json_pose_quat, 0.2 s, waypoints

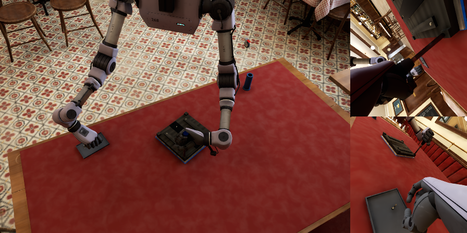R 523 -268 41, 1 0 -100, 5 100 0, 5, tips 16 32 109, 22 60 110, 5 44 74, -11 40 66, -27 38 59. L 508 156 177, 77 -64 -6, 64 76 12, 0, tips 35 -64 103, 21 -39 66, 5 -38 67, -11 -33 62, -26 -31 59. Base. Camera 1147 357 1205, -61 -19 -77, -29 96 0
{"right": {"position": [0.523, -0.268, 0.041], "rotation": [0.003, 0.023, 1.000, -0.002], "gripper": 0.005, "thumb": [0.016, 0.032, 0.109], "index": [0.022, 0.060, 0.110], "middle": [0.005, 0.044, 0.074], "ring": [-0.011, 0.040, 0.066], "little": [-0.027, 0.038, 0.059]}, "left": {"position": [0.508, 0.156, 0.177], "rotation": [0.656, 0.290, 0.669, -0.194], "gripper": 0.000, "thumb": [0.035, -0.064, 0.103], "index": [0.021, -0.039, 0.066], "middle": [0.005, -0.038, 0.067], "ring": [-0.011, -0.033, 0.062], "little": [-0.026, -0.031, 0.059]}, "base": [0.000, 0.000, 0.000]}

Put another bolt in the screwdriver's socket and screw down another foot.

{"right": {"position": [0.522, -0.268, 0.041], "rotation": [0.003, 0.023, 1.000, -0.001], "index": [0.022, 0.060, 0.109], "little": [-0.027, 0.038, 0.060]}, "left": {"position": [0.505, 0.156, 0.173], "rotation": [0.661, 0.291, 0.664, -0.194], "thumb": [0.035, -0.065, 0.102], "index": [0.020, -0.045, 0.059], "middle": [0.008, -0.046, 0.056], "ring": [-0.009, -0.041, 0.054], "little": [-0.026, -0.041, 0.049]}}
